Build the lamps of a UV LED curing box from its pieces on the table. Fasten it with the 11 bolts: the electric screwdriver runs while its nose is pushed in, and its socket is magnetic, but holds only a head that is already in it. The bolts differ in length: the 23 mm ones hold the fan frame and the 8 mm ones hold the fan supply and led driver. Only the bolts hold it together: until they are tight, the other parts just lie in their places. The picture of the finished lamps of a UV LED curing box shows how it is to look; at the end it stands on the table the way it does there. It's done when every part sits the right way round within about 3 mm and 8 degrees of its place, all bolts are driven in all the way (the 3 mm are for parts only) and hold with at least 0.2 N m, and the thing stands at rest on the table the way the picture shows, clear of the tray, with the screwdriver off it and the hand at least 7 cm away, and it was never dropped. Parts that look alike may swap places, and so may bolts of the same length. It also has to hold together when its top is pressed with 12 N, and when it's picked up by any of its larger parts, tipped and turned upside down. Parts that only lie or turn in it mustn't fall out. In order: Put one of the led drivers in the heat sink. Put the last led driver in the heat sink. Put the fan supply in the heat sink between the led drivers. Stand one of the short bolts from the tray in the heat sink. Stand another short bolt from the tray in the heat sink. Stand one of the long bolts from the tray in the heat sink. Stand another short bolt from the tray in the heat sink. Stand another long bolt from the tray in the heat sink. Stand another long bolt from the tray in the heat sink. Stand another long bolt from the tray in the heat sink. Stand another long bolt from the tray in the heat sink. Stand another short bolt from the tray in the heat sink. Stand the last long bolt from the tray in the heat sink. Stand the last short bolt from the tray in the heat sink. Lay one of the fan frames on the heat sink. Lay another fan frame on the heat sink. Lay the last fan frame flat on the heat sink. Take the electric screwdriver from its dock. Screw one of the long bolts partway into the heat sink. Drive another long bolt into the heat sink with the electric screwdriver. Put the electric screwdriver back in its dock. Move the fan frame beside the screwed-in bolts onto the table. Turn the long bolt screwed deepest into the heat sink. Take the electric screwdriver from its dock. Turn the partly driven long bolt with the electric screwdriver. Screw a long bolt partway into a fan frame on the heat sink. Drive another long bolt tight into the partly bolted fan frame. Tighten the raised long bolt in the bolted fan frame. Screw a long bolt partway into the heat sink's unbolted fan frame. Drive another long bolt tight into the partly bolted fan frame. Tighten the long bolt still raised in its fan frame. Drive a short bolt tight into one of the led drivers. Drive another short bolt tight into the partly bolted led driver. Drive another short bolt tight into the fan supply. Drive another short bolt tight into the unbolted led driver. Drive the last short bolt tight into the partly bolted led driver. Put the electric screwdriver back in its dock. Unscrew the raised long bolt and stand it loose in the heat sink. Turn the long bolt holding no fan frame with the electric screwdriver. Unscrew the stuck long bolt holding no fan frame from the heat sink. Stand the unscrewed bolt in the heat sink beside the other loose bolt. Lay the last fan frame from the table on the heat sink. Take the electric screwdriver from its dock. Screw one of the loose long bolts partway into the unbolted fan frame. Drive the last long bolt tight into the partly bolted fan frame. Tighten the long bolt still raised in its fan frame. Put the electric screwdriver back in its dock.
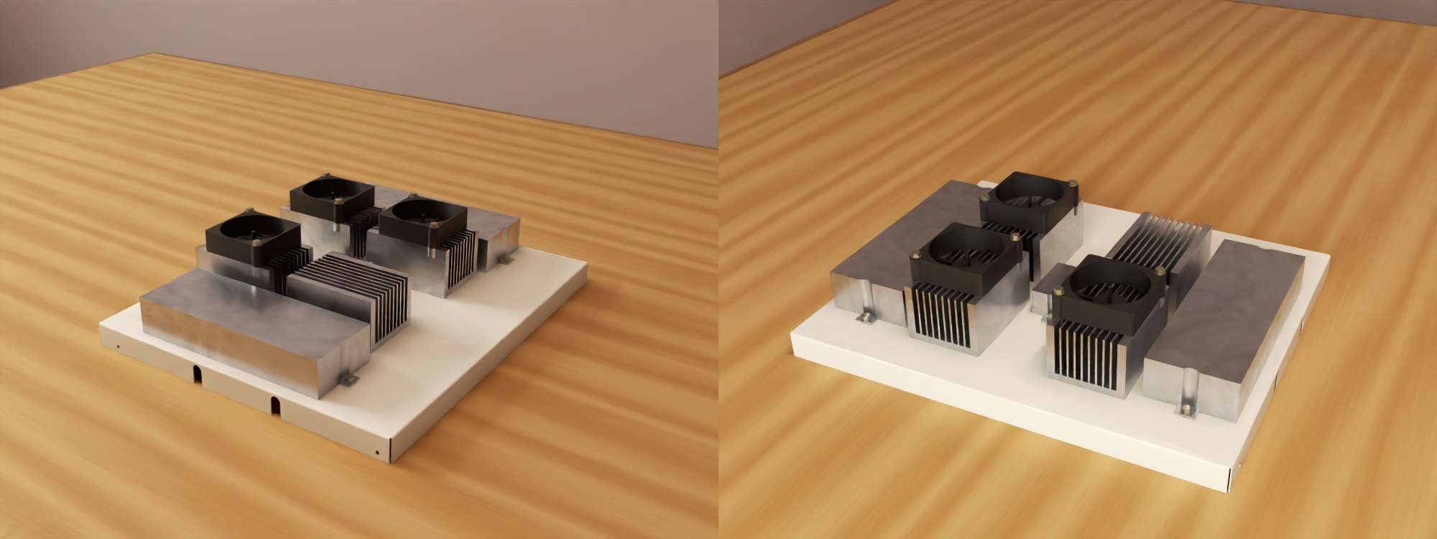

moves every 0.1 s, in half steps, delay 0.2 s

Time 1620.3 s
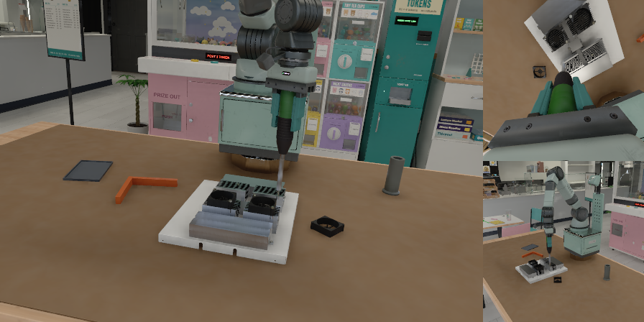C519 R526550456500600500416500554037e495434506

R500498500500488500500
R500498500500488500500
R500500500499488498500
R500500500500488500500
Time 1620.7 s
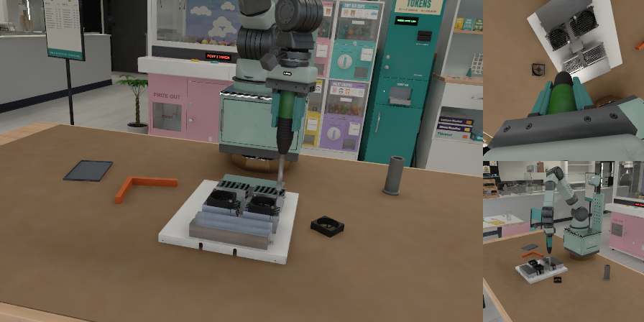C519 R526550456499600500412500547037e494435506

R502500499500488500500
R502500499500488500500
R500498500500486500500
R500498500499488498500
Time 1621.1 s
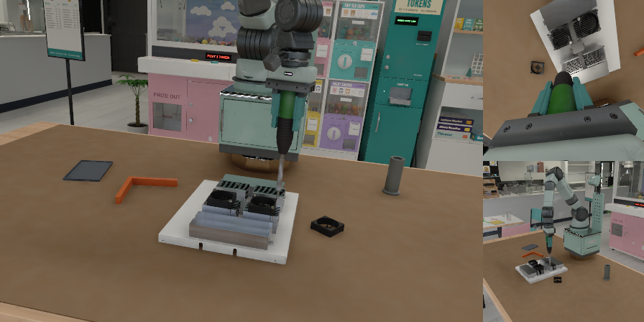C519 R526550456499600500408499539037e493435505

R500500500499488498500
R500500500500488500500
R502500499500488500500
R500500500500488500500
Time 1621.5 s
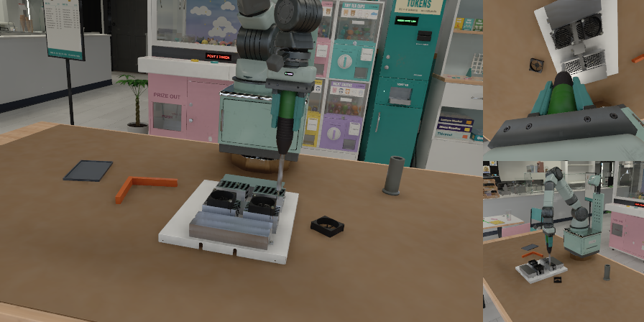C519 R526550456500600500405500531037e492435505

R500500500500490500500
R500500500500492500500
R500498500500494500500
R500498500500494500500
